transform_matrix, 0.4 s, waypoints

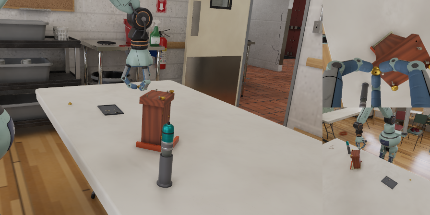R 536 -45 219, 6 4 -100, 88 -48 4, 15, tips 0 -16 132, 13 7 132, -13 7 132. Base. Camera 31 -1029 494, 50 82 -29, 86 -51 6
matrix: 0.473 0.879 0.063 0.536 0.879 -0.476 0.037 -0.045 0.062 0.038 -0.997 0.219; gripper: 0.015; thumb: 0.000 -0.016 0.132; index: 0.013 0.007 0.132; middle: -0.013 0.007 0.132
base: 0.000 0.000 0.000

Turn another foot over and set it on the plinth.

matrix: 0.560 0.825 0.075 0.542 0.825 -0.563 0.039 -0.065 0.074 0.041 -0.996 0.210; gripper: 0.000; thumb: 0.000 -0.013 0.130; index: 0.009 0.003 0.129; middle: -0.008 0.004 0.129
